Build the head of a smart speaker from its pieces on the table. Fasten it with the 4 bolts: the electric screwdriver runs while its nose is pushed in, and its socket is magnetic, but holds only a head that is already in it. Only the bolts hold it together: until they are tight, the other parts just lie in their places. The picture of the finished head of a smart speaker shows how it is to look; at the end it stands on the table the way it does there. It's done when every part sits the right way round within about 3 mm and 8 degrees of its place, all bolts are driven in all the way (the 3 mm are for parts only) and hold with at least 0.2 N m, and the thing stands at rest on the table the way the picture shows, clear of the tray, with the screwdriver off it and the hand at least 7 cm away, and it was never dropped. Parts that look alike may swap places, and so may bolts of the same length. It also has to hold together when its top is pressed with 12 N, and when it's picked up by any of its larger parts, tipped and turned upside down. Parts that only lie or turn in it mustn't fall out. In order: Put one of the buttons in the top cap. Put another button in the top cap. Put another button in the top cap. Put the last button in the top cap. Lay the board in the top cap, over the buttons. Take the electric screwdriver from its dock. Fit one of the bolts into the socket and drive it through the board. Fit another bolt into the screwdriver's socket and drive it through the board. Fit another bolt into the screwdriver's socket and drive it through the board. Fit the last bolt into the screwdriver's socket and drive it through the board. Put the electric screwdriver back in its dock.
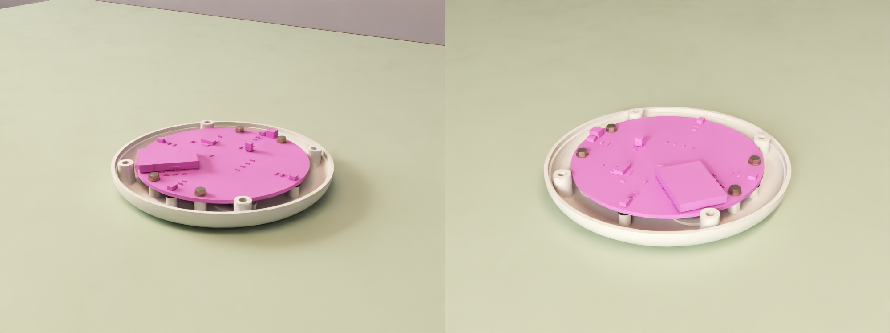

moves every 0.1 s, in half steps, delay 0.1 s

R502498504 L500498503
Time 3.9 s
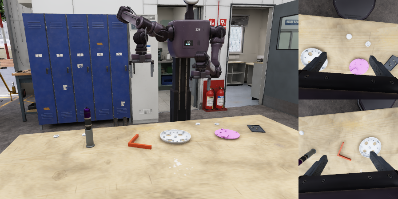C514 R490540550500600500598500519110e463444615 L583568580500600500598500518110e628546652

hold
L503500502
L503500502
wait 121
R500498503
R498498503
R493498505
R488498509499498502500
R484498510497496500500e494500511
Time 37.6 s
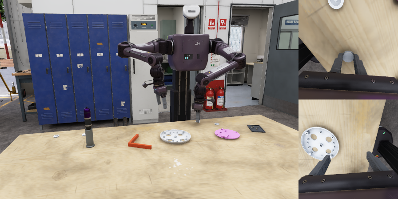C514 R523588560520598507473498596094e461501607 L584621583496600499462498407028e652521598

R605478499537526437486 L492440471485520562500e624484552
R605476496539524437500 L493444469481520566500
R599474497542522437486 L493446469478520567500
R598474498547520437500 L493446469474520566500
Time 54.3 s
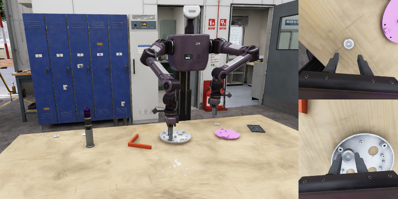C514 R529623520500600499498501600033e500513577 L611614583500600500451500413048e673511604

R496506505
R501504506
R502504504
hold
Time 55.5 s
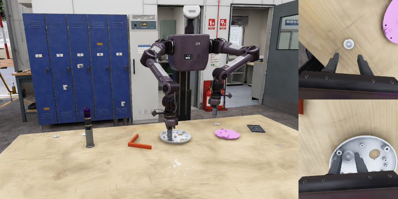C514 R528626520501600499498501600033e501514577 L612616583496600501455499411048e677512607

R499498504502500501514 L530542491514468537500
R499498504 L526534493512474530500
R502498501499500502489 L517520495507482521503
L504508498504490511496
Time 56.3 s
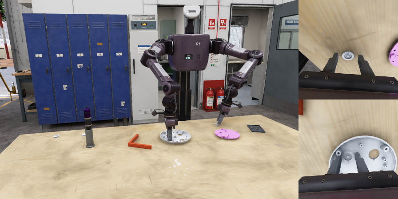C514 R528626521499600500498500600035e501515577 L618624580470595508476500403051e687518616

hold
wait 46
L502500501500500500496
L499504502
L498508503500502500493
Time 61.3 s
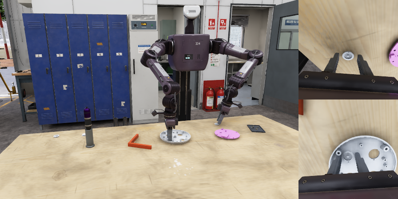C514 R528626521499600500498500600035e501515577 L618624580470595508476500403047e687518616

L498510503
L498510503
L498508503
L497506500
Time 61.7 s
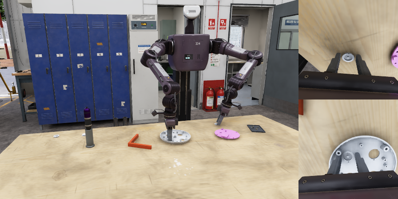C514 R528626521499600500498500600035e501515577 L617627581470595508475501403040e686519616

hold
hold
L500500503
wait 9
L500500503500500500489
hold
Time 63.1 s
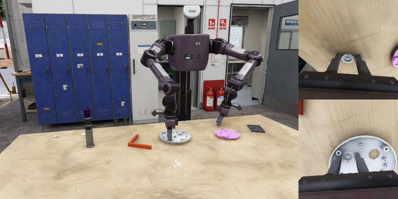C514 R528626521499600500498500600035e501515577 L617628580470595508475500403040e685520616

hold
hold
hold
hold
L500500503500500500496
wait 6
R500490503 L500492503
R500478500 L500482503
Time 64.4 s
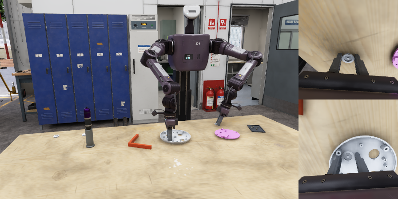C514 R528626521499600500498500600035e501515577 L617628580470595508475500403032e685520616

R500464500 L500468500
R500454503500500500504 L500456500e505474497
R489450514500494500500 L502448491500498497500
R474450530500486500500 L504444478499496494500
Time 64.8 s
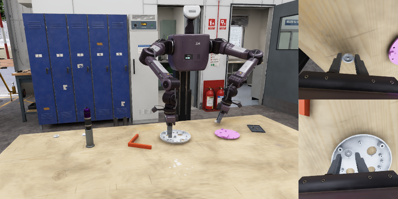C514 R528619520500600500498500600035e498511577 L617621580470595508475500403032e687516616

R453464550500474500500 L511452453500492490500
R437480567501464498500 L521466422500488484500
R425490576501458498500 L526476406500484480500
R422492576500456500505 L525476400499482479500
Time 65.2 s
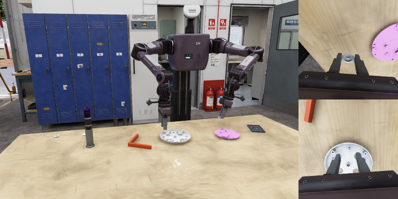C514 R517611532500600499476501597039e478503587 L621611567478597506483502401032e681510609

R425492579500456500500e434478558 L525474400496484479500
R427492580502458501500 L525474403496484479500
R430494580500458500500 L524486412496484482500
R427496583501458498504e443506582 L521504425495486483500
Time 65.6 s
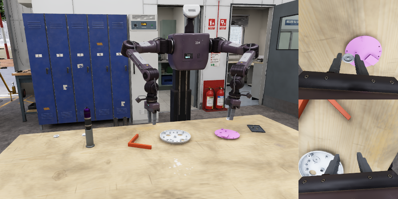C514 R502610547500600499449501586044e467499599 L625606547491600503495503400032e669507601

R431500575500460500500 L516514451496492489500
R438510566502464501500 L509518482497496495500
R457518545502476501500 L507516498
R483522522500490500500 L505512504
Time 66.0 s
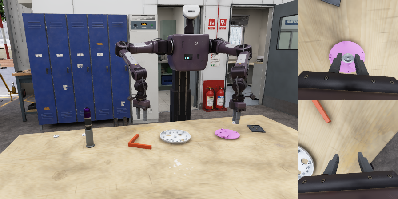C514 R485612564500600500424500565048e455500618 L628609536500600501502501400032e658509597

R496518505 L503508502
hold
hold
hold
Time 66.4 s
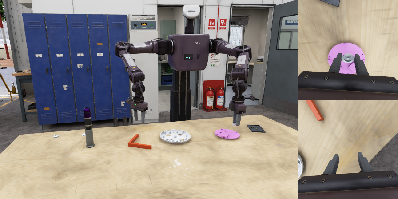C514 R484615565501600500422501563048e455500618 L628611536499600501502501400032e657510597

hold
hold
B500496500
B500488500
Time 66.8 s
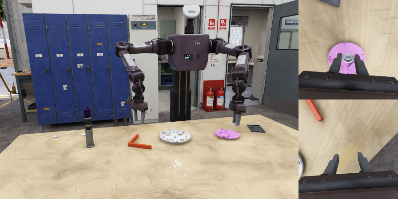C514 R484615565501600500423501563048e455500618 L628610536500600500502500400032e658510597

B500479500
R496502502 B500471500
B500464500
B500457500
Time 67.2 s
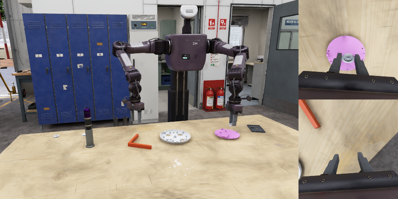C514 R476614564500600500423500563048e447500616 L621611534499600500502500400032e649510595

B499452500
B499448500
B500446500
B500444500
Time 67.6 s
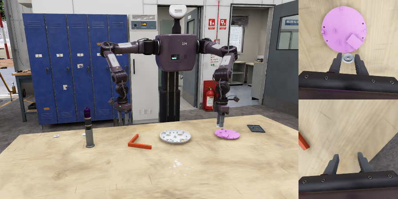C514 R453615559501600500423501563048e421500612 L597611530500600500502500400032e623510590

B500443500
B500444500
B500447500
L502498504500500500500 B499450500
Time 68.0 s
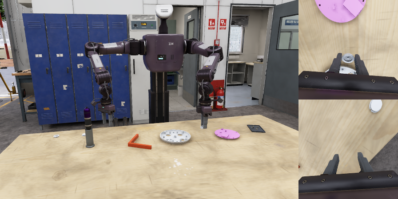C514 R431615555501600500423501563048e402500608 L575611526500600501502501400032e605510587

B499454501
B500461501
B500468500
B500475499
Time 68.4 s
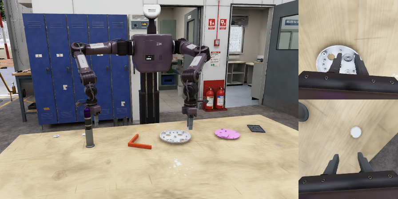C514 R411615552501600500423501563048e383500604 L555610523500600501503501400032e585510583

B500483500
B500491500
L505498504
hold
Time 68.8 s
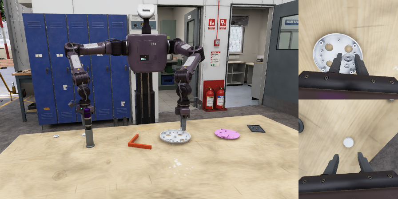C514 R403615550501600500423501563048e374500603 L547611521500600501502501400032e577510582

hold
hold
hold
hold
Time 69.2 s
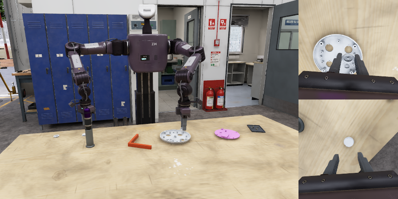C514 R403615550500600500423501563048e375500603 L548610521500600501502501400032e577510582

hold
hold
hold
hold
